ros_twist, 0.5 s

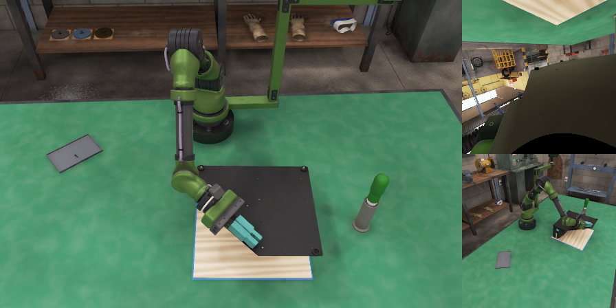R 538 84 150, 63 71 -32, -75 66 0, 6. Camera 1041 -29 1005, -67 7 -74, 8 100 3

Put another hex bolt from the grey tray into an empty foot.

twist: {linear: {x: -0.002, y: 0.006, z: 0.002}, angular: {x: 0.00, y: 0.00, z: 0.00}}
gripper: {position: 0.000}
